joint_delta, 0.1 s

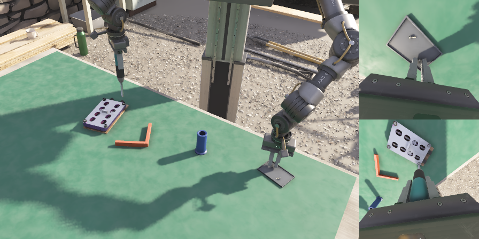R joints 80 68 -121 135 -61 -30 23, 272 -391 239, 0 0 -100, -79 -61 0, 33. L joints 51 30 -98 69 -51 -21 -61, 455 283 23, 0 0 -100, -9 -100 0, 11. Torso joints 945. Base. Camera 1385 147 926, -76 -19 -63, -25 97 2

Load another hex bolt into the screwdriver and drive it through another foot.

R501500500502498501502467 L493494497484514502490500 B500500500
